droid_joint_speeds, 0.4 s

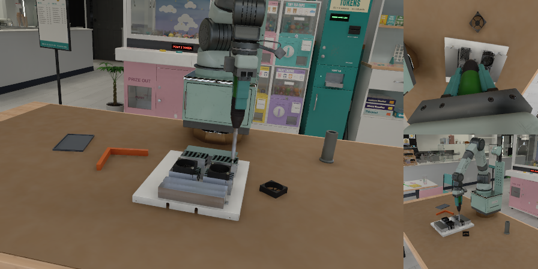R joints -34 25 -19 122 13 36 78, 376 94 233, 0 0 -100, 95 31 0, 37. Camera 1210 152 428, -93 -17 -33, -20 98 7

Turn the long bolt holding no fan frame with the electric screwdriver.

[0.06, -0.01, 0.07, 0.00, -0.05, 0.00, -0.23, 1.00]
